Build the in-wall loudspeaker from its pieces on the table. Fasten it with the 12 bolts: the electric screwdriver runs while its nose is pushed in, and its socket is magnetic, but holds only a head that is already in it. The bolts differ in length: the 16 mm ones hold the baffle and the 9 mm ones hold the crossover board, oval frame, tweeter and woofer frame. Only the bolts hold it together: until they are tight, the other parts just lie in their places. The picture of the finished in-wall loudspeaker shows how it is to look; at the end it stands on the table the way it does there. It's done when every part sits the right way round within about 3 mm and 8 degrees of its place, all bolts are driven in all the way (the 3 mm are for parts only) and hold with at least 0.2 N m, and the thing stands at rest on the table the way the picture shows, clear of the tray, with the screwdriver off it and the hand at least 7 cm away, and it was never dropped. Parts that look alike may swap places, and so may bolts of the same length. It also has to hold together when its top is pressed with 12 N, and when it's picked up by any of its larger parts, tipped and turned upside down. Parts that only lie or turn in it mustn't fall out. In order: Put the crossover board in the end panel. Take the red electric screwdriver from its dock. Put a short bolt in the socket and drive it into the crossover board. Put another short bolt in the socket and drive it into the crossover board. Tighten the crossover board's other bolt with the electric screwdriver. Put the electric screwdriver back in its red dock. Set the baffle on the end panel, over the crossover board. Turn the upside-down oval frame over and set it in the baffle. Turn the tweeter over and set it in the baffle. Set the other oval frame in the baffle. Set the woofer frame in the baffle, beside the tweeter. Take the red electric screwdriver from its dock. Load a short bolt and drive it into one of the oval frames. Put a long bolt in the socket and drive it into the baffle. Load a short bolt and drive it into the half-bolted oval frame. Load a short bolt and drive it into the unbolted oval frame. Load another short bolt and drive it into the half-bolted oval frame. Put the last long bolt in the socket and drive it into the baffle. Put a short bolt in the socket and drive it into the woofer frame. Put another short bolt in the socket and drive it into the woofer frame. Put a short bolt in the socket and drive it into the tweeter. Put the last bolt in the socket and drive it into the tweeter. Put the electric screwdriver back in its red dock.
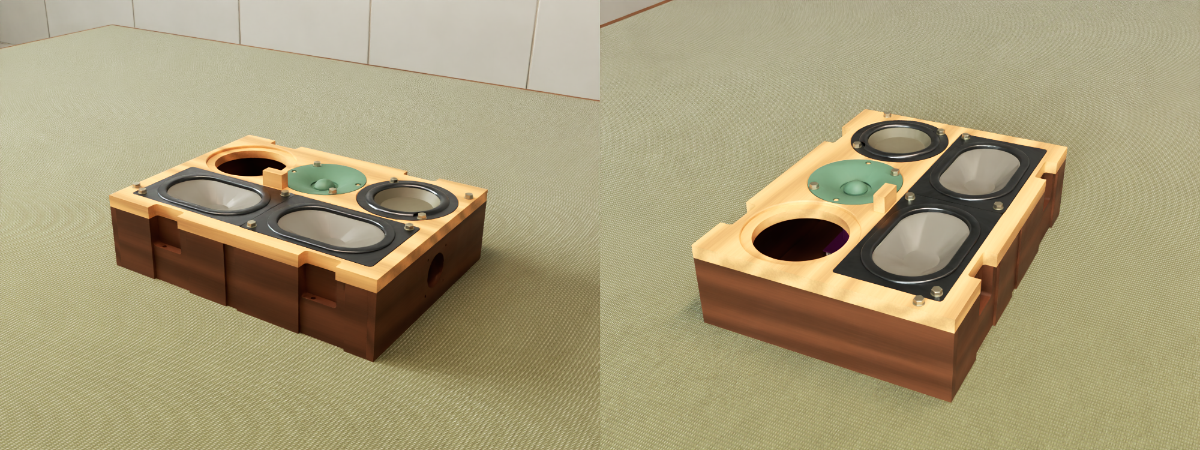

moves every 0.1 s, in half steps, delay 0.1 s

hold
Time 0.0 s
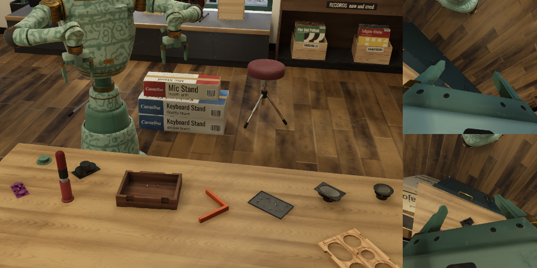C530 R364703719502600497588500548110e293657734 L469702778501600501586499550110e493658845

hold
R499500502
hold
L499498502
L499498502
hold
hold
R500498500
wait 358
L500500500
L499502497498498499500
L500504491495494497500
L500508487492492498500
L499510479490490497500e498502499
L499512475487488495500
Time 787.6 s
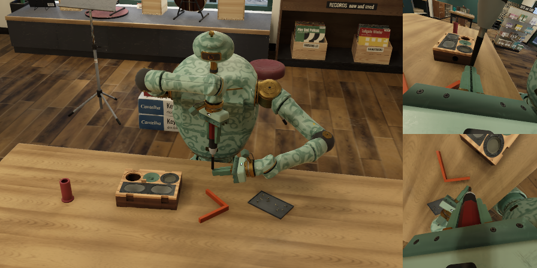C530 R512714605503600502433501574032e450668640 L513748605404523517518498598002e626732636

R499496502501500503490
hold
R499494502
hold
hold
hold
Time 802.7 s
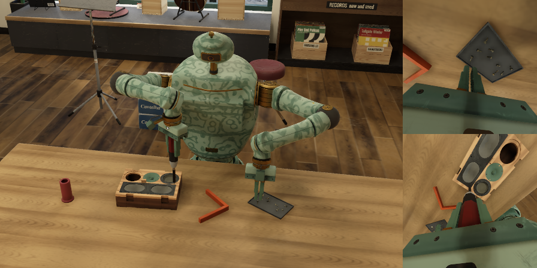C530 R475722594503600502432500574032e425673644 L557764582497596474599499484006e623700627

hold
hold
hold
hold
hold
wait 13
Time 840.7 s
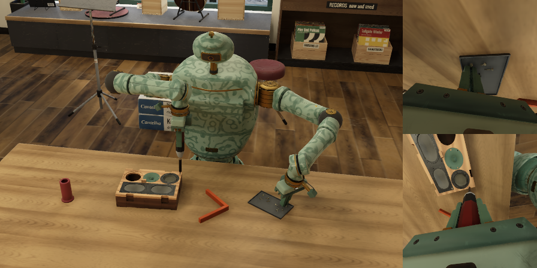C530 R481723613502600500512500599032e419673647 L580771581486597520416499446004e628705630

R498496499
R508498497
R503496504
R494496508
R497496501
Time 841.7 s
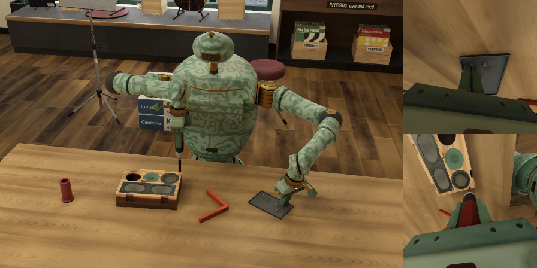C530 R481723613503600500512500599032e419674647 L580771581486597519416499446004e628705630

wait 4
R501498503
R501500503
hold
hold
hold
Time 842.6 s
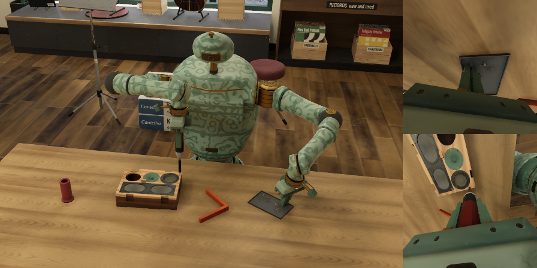C530 R481723613503600500512500599032e419674647 L580771581486597520416499446004e628705630

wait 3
L502498501500500500497
R501502503
R501506503
R499506502 L499500502
R499504502
R499506502 L499498502500500500504
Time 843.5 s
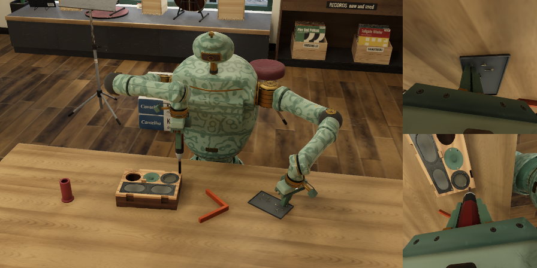C530 R481725613503600500512500599032e418675647 L580771581486597520416499446002e628705630

R501510503
R499512502
R499512502
hold
R501510503
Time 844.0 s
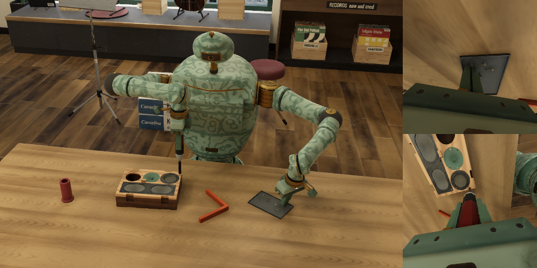C530 R481726613503600499512501599032e418675647 L580771581486597520416499446002e628705630

L500500500
hold
hold
hold
R499510502
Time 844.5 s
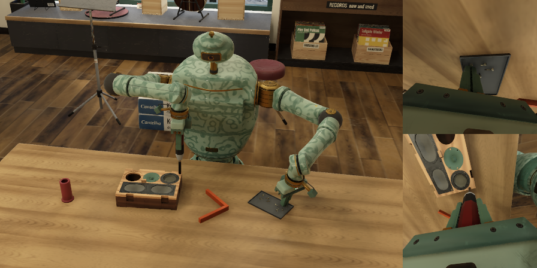C530 R481726613502600499512501599032e418675647 L580771581486597520416499446002e628705630

hold
R499510502
R499510502
hold
R497510501
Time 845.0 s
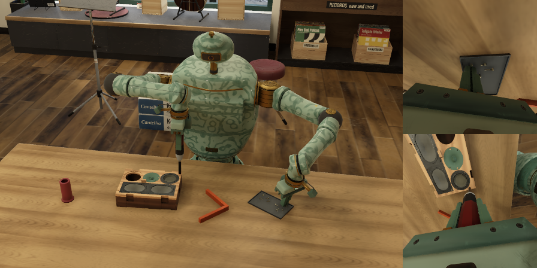C530 R481726613503600499512501599032e418676647 L580771581486597520416499446002e628705630

hold
R499512502
hold
R500512500
hold
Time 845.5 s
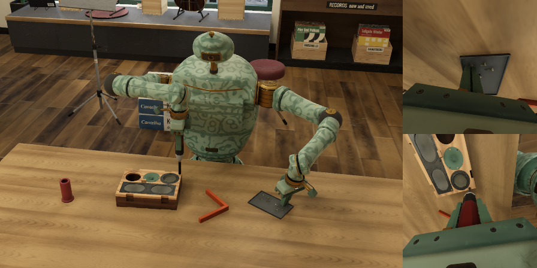C530 R481726613503600499512501599032e418676647 L580771581486597520416499446002e628705630

hold
R499512502
R499514502
hold
hold
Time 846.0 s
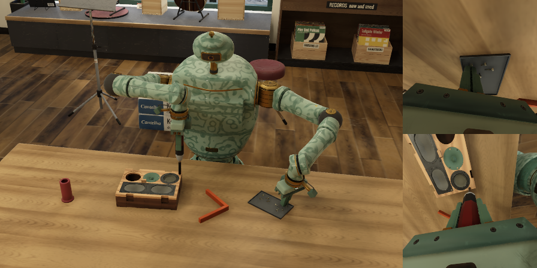C530 R481727613503600499512501599032e418676647 L580771581486597520416499446002e628705630

hold
R499514502
hold
hold
hold
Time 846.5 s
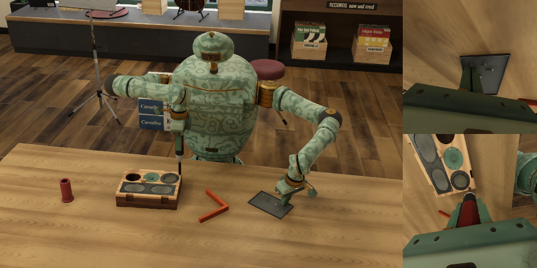C530 R481727613503600499512501599032e418676647 L580771581486597520416499446002e628705630

hold
hold
hold
hold
hold
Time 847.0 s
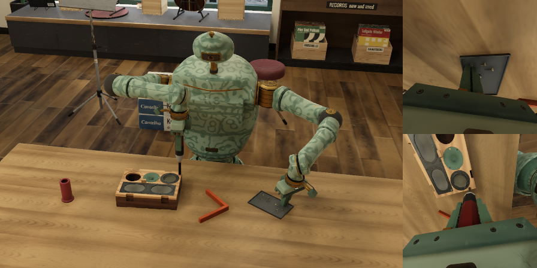C530 R481727613503600499512501599032e418676647 L580771581486597520416499446002e628705630

hold
hold
hold
hold
hold
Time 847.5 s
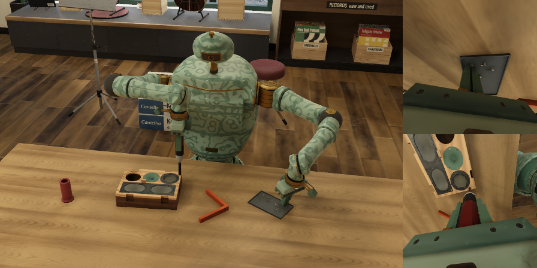C530 R481727613503600499512501599032e418676647 L580771581486597520416499446002e628705630

hold
hold
hold
hold
hold
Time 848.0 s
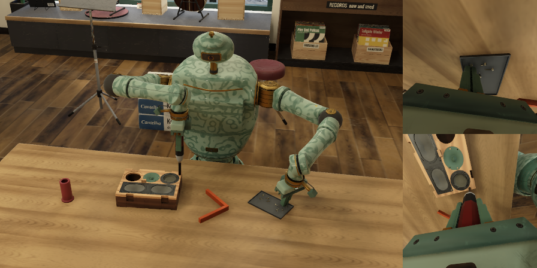C530 R481727613503600499511501599032e418676647 L580771581486597520416499446002e628705630

hold
hold
hold
hold
hold
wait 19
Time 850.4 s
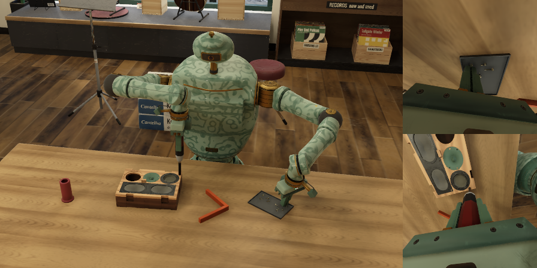C530 R481727613503600499512501599032e418676647 L580771581486597520416499446002e628705630

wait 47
R499508502
R499504502 L500494500
R499498502 L497488501500502500500
R501486503502498501500 L492478503498504504500
R502478501502492501500 L482472504495510509500
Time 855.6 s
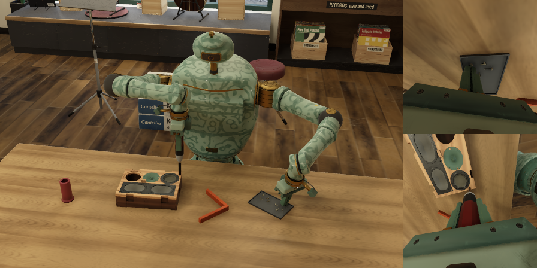C530 R481727613503600499512500599032e418676647 L580770581487597520416499446002e628705630

R505468496502480501500 L460472509493520519500
R510464489500464500500 L435474514487532529500
R515470483498446499500 L412480513480542539500e504506505
R518476478498432499500 L401482514474548543500
R521478477500424500500 L393482515470550545500
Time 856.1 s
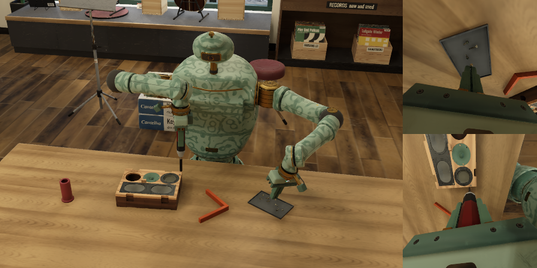C530 R483720610503600501487500599032e422672647 L567764583472595515408478467002e629705631

R522480475500422500500 L391484516466550545500
R523478473498420499500 L392484517461548545500
R523478473498420499500 L394482518457546543500
R522476475498420499500 L395482516456542542500
R520478474498420499500 L393482515451542542500
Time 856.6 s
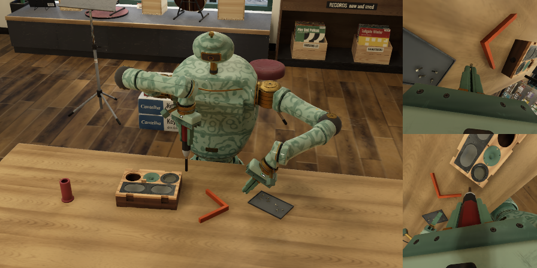C530 R487715603502600503426499567032e431667645 L539759587442582506421442520002e628711630

R520478474500420500500 L393482515449540541500
R521478477500422500500 L397480517446536540500
R521480477498426499500 L397478517444532539500
R517484480498432499500 L401476517443528536500e467538485
R513492484498446499500 L414476514451522529500
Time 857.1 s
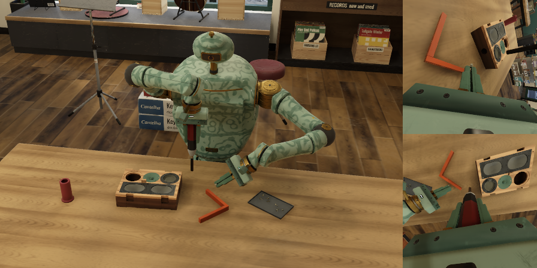C530 R492711595500600503400500503032e440664644 L513754592419558499457442569002e622722628

R509498491498464499500 L435478514461514523500
R506506496500482500500 L461480509477508515500
R503508499500492500500 L481484506489504508500
R502506501 L495490502
R499502502 L497494501
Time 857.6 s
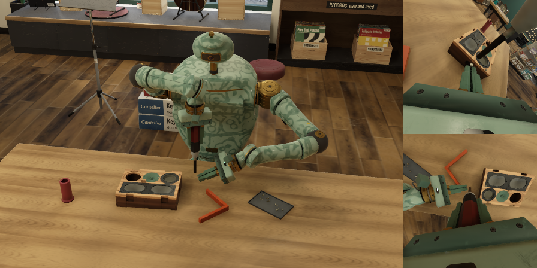C530 R494711592499600503403500474032e444665642 L499748595409542495476459588002e616727625

L499496502
hold
hold
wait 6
L501498503498500499500
hold
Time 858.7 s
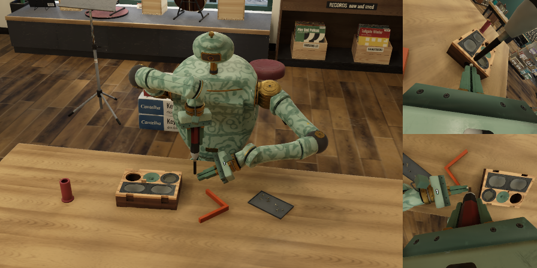C530 R494712592499600503404500474032e444665642 L498748595409542495476459588002e616726625

hold
hold
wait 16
R504498502500492500504
R513502505499462502500
R520506506499430502500
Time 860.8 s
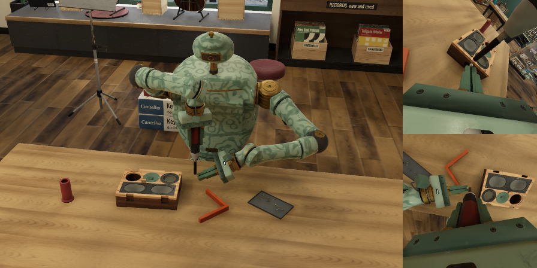C530 R495712592499600503405500469032e444665642 L498748595409542495476459588002e616726625

R515508506500412500500
R505508503501428498500 L500496500
R500504500498502499500
R500500500500576500500
R500498500500614500500
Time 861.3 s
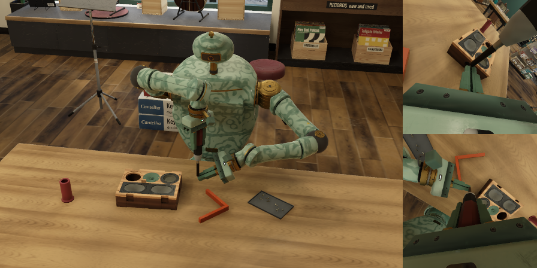C530 R497714592498600502416499446032e446666642 L498748595410542495476459588002e615726625

R498498499500622500500
R499500502498622499500 L499496502495500502500
R499500502498610499500 L502498501489500499500
R501498503500568500500 L502498501479500496500
R501498503500514500500 L501498498474500493500
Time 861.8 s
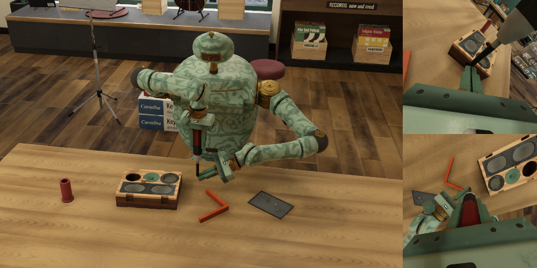C530 R497714593501600503406500534032e445667641 L498748594410543492475464590002e616726625

R501498503500450500500 L501498498471500492500
R501498503498404499500 L502498496469500491500
R501498503498382499500 L502498496468500492500
R503498504500380500500 L501498498471500494500
R503498504500380500500 L500498500482500495500
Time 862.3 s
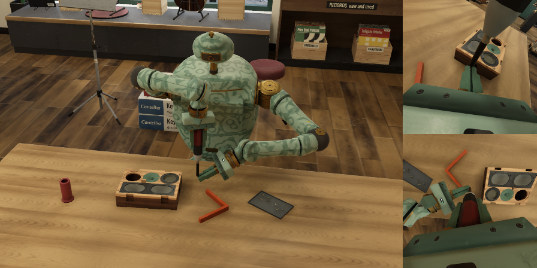C530 R497714592498600502408499461032e446666642 L498749594413546479474494596002e616724624

R503498504501390498500 L502498501492500498500
R501498503501432498500
R502498501501486498500
R502498501501548498500
R501498503501596498500
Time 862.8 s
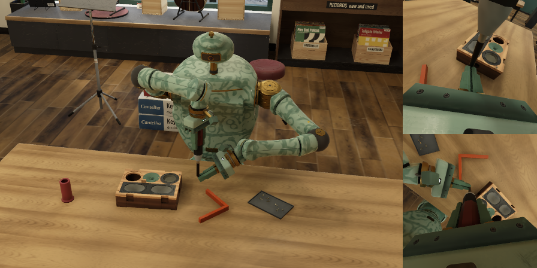C530 R498714592497600502434499425032e446666642 L499749594414546478474497596002e616724625

R499498502498618499500
R499498502500620500500
R499498502500620500500
R499498502500610500500e494512495
R498498504500568500500
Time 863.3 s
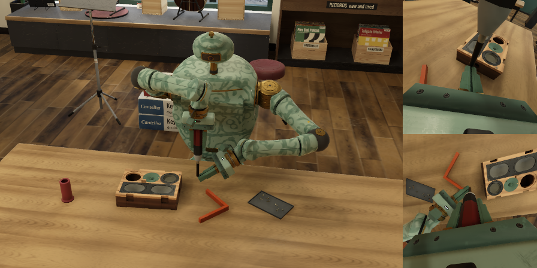C530 R497715593500600502404499527032e445667641 L499749594414546478474497596002e616724625

R498498504500526500500 L499498502498500499500
hold
hold
R501496503500500500500
R500494504500500500490
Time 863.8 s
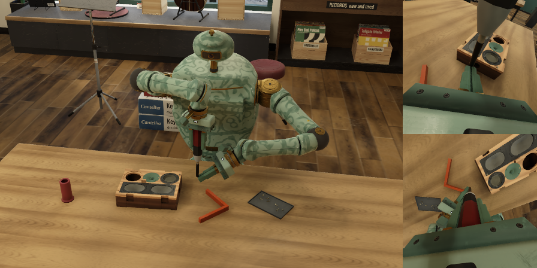C530 R497715593500600502408500538032e445668641 L499749593414546478474498596002e616723625

hold
R499494502
hold
hold
hold
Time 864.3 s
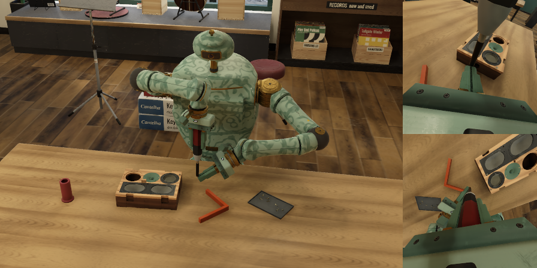C530 R497714593501600502408500538032e445668641 L499749594414546477474498596002e616723625

hold
hold
hold
hold
R501494503
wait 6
R499496502500500500504
R499494502
L499498502504500502500
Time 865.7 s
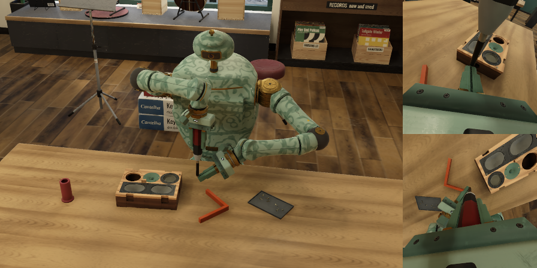C530 R497714593500600503408499538032e445667641 L499749594414546477474498596002e616723625

R501494503 L499498506523500507500
L500498509547500513500
R498496504 L500496509554500514500
R498498504 L499494506545500514500
R500500504 L497496505527500509500
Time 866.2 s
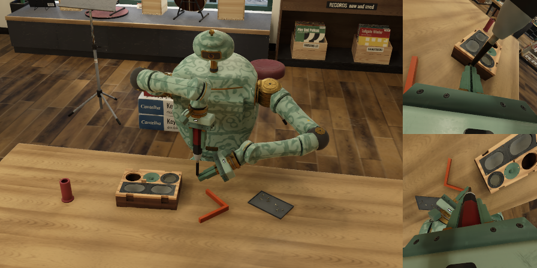C530 R497714594500600503408499538032e445667641 L499748595410543491475467591002e616724625

R501502503500494500500
R502500501500456500500
R500500500500412500500 L501496503500500500500
R503498499500386500500
R503498499500380500500
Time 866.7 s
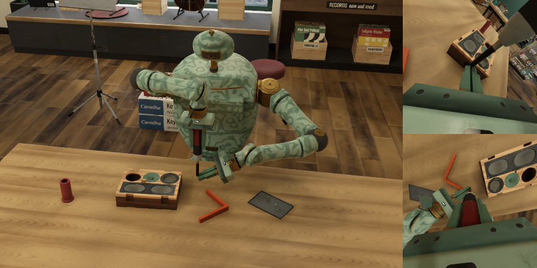C530 R497714593500600503400500508032e445667641 L498748595409542494476459588002e616725625

R503498499498378499500 L500498500496502500500
R502498501498384499500 L498498499490502497500
R502498501498422499500 L497498501482500495500
R503498504499472497500 L498498499474500493500
R501498503500538496500 L501498498470500493500
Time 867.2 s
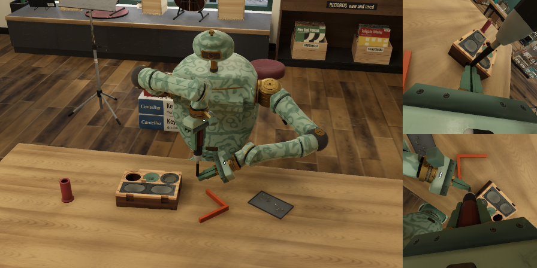C530 R498715591496600501439499421032e446666641 L498748594410543491475468591002e616723625

R501498503499590497500 L501498498468500492500
R499498502499616497500 L499498497469500491500
R498498504498620499500 L500498496471500492500
R498498504499620497500 L501498498479500496500
R500498504501616498500 L502498501489500499500
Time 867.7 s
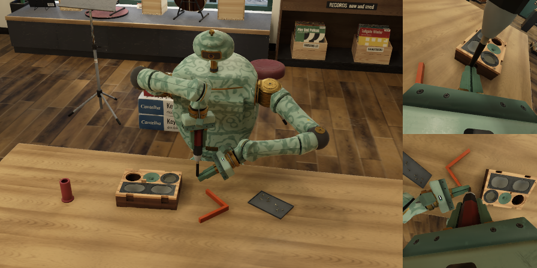C530 R497715592499600502402499482032e445666641 L498748594413546480474493596002e616722625

R501498503500578500500 L502498501496500498500
R501498503500528500500
R501498503502462501500 L499498502
R501498503502412501500
R503498504500384500500
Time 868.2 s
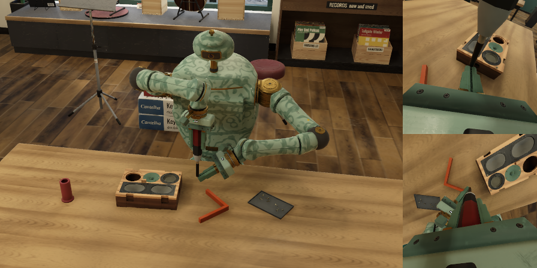C530 R497715593500600502404500527032e445667641 L498749594414546478474498597002e616722625

R503498504501380498500
R503498504501378498500
R504500502501384498500
R504500502501422498500
R501498503501468498500
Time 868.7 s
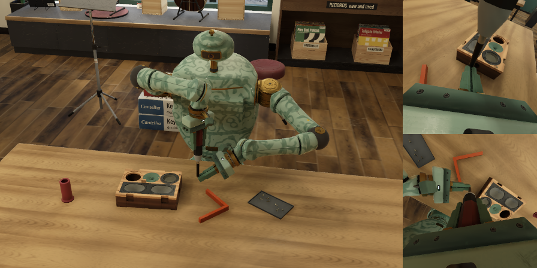C530 R498715592497600501429499430032e445666642 L499749594414546478474498596002e616722625

R501498503
hold
hold
R502498501501500498490
R501496503
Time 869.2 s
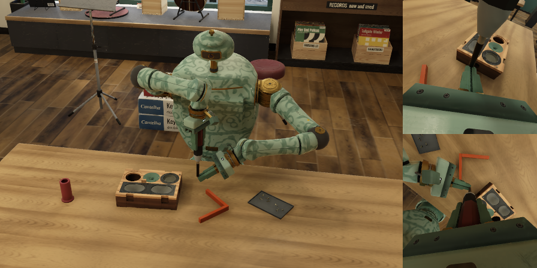C530 R498715592497600501439499420032e445665642 L499749594414546478474498596002e616722625

R501494503
R501492503
hold
hold
hold
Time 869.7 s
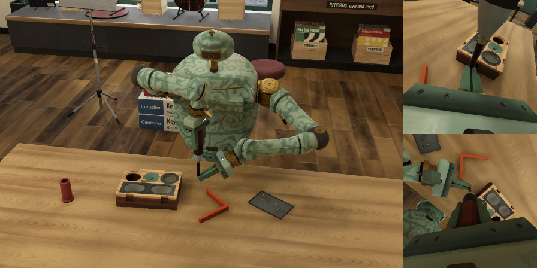C530 R498714592498600502440500420032e445665642 L498748594414546478474498596002e616722625

hold
hold
hold
hold
R502494501
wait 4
R499496502
hold
hold
hold
